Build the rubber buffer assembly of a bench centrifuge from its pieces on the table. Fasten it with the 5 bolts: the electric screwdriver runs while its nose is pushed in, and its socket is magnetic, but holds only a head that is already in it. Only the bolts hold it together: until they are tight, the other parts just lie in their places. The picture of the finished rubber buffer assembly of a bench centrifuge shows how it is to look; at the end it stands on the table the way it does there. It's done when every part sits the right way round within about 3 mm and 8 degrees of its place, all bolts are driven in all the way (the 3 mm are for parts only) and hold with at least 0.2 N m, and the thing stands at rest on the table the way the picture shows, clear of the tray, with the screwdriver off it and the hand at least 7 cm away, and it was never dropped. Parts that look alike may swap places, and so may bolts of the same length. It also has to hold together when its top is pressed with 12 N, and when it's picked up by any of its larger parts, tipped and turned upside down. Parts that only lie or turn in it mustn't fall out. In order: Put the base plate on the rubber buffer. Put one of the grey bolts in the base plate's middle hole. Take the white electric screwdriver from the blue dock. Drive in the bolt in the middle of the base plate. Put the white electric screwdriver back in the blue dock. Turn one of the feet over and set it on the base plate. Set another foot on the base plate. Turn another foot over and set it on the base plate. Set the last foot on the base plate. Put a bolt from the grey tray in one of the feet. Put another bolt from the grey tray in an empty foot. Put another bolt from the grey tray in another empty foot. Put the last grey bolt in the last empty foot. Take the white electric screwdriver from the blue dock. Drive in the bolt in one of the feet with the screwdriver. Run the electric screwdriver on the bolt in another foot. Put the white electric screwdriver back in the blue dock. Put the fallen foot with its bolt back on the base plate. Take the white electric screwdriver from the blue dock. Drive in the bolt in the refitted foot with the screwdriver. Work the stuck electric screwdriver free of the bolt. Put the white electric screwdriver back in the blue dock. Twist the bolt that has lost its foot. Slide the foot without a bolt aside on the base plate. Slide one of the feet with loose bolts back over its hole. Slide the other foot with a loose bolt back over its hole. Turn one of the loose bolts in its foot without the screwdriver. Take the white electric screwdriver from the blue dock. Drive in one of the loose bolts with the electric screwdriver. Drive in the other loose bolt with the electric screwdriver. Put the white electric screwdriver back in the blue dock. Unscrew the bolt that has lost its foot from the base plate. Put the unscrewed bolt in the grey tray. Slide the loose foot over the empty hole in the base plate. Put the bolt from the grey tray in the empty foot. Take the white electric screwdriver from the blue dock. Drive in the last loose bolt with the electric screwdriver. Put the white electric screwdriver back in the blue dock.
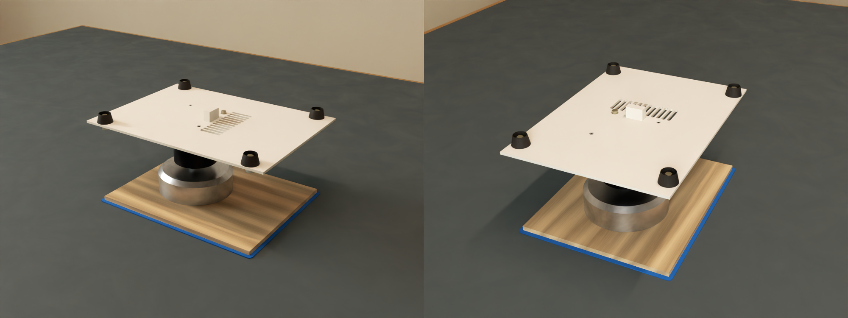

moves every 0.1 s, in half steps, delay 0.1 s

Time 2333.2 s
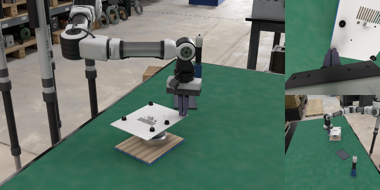C524 R531644530501600500403501526004e441584540

R500502500500482500500
R500500500500480500500
R500500500500480500500
R500500500500482500500
R500500500500484500500
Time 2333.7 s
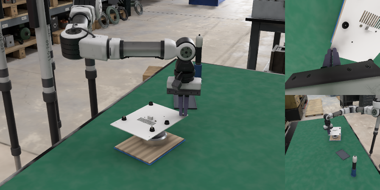C524 R531644530501600500401501512004e441583540

hold
hold
hold
hold
hold
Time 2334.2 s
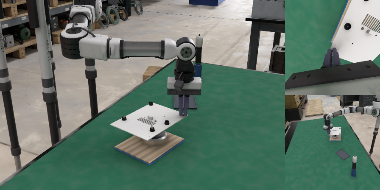C524 R531644530501600500400501507004e441583540

hold
R500500500500498500500
hold
R500500500500496500500
hold
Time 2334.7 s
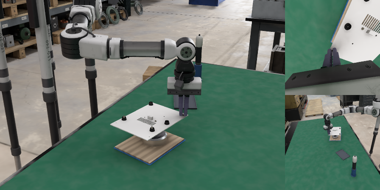C524 R531644530501600500400501506004e441583540

R500500500500496500500
R498500499500496500500
R498500499500496500500
R498502499500496500500
hold
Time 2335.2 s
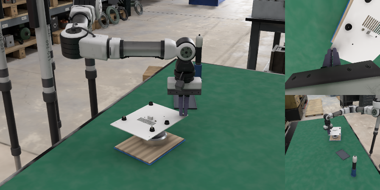C524 R531644530501600500400501503004e441583540

R498502499500496500500
hold
R498502499500496500500
R497502500
R497502500500496500500
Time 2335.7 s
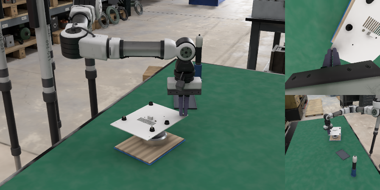C524 R531644530501600501400501501004e441583540

hold
R497502500499496502500
hold
R497500500499496502500
R497502500500496500500
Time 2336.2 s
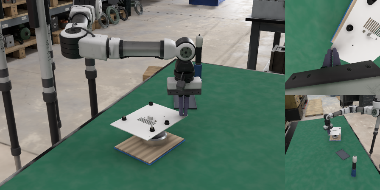C524 R531644530501600500400501498004e441583540

R497502500500496500500
R499502502499496502500
hold
R498502499499496502500
R498502499500496500500
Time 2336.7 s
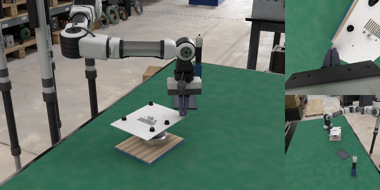C524 R531644530501600500400501496004e441583540

R500502500500496500500
hold
R499502502500496500500
R500502500500496500500
R500502500500496500500
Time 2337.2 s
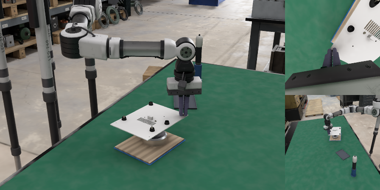C524 R531644530502600500400502493004e441583540

hold
hold
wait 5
R499502502500498500500
R499502502500496500500
hold
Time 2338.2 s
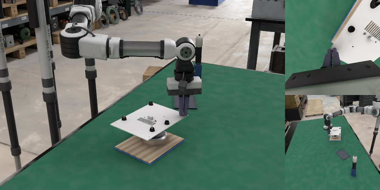C524 R531644530502600500400502491004e441583540

R500500503500496500500
hold
R500500503500496500500
R499502502500496500500
R499502502500496500500
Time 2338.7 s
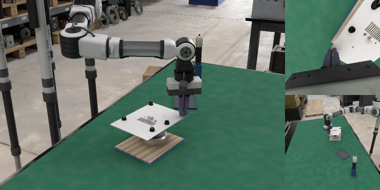C524 R531644530502600500401502488004e441583540

R499502502500496500500
R500502500
R500502500499496502500
hold
R500502500500496500500
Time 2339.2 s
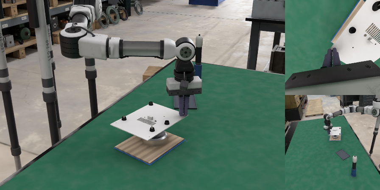C524 R531644530501600500401501485004e441582540

R500502500500496500500
hold
R500502500500496500500
R499502502
R499500502500496500500
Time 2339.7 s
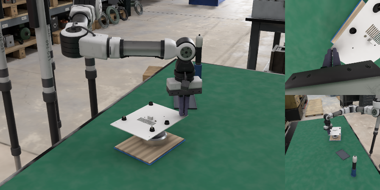C524 R531644530501600500402501483004e441582540

hold
R500502500500496500500
hold
R500502500500496500500
hold
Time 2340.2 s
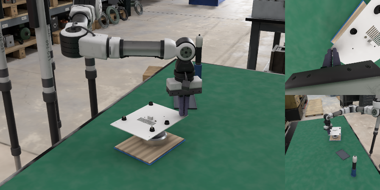C524 R531644530501600500402501481004e441582540

R500502500500496500500
hold
R500502500500496500500
hold
R500502500500496500500
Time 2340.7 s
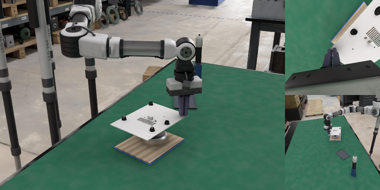C524 R531644530501600500403501478004e441582540

hold
hold
R500502500500498500500
hold
hold
